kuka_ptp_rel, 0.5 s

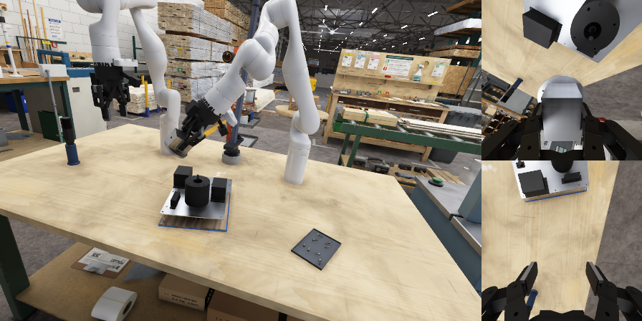R joints -9 20 -24 85 4 75 82, 498 -247 303, 2 8 -100, 99 11 2, 73. L joints 55 27 47 102 -67 61 -108, 492 -14 259, 13 -61 -78, 77 56 -30, 44. Camera 1110 328 501, -89 -22 -39, -28 95 10

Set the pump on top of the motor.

R: PTP_REL {A1 1.46, A2 0.65, A3 0.86, A4 -0.96, A5 3.21, A6 1.91, A7 -1.10}
L: PTP_REL {A1 1.28, A2 -0.36, A3 -0.82, A4 -3.31, A5 8.81, A6 -0.48, A7 11.37}
L: GRIP(33.7)
